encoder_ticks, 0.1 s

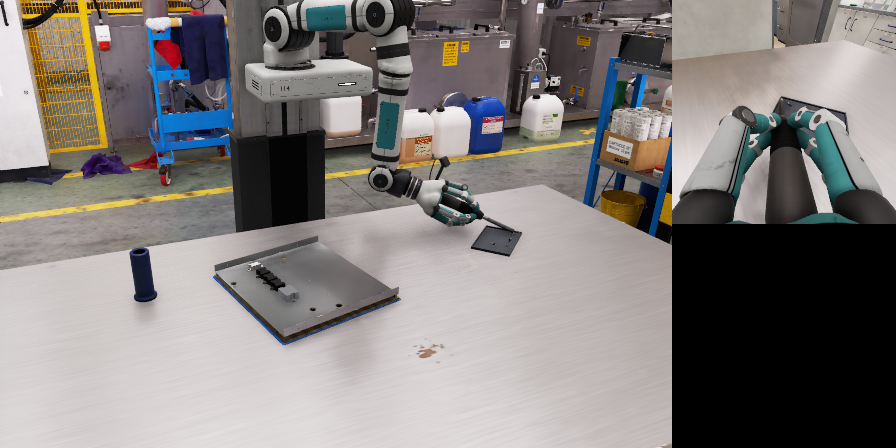R joints -25 75 111 -30 -76 136, 517 342 55, 54 78 -33, 40 -58 -71, 22, tips 0 -20 146, 19 -5 146, 11 15 147, -10 15 146, -18 -5 146. Torso joints 780. Base. Camera 1704 -528 650, -85 35 -40, 38 93 0
1768,2897,3306,1707,1188,3595,22,0,-20,146,19,-5,146,11,15,147,-10,15,146,-18,-5,146,780,0,0,2048

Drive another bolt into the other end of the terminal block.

1762,2897,3300,1713,1195,3597,26,1,13,122,-24,7,106,-15,-22,105,14,-18,110,22,8,108,780,0,0,2048
